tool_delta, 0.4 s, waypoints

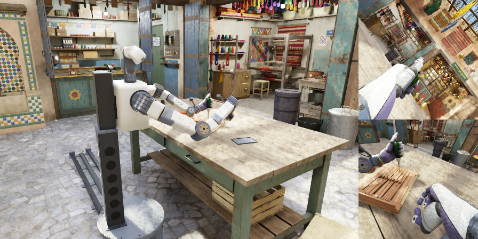R 290 496 1656, -43 87 26, 51 0 86, 1, tips 17 35 106, 18 59 108, 6 43 74, -10 40 66, -21 39 60. L 290 419 1950, 95 -21 -23, -19 18 -97, 0, tips 68 -94 79, 21 -45 88, 5 -38 81, -11 -35 76, -28 -44 78. Base. Camera 609, 0 28 96, 100 1 0

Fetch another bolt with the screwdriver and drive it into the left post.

R500500500500500500499t500501500i500500501m500500500r500500500l500500499 L500499499501500498500t496499501i500500496m500498497r501499497l500499499 B500500500
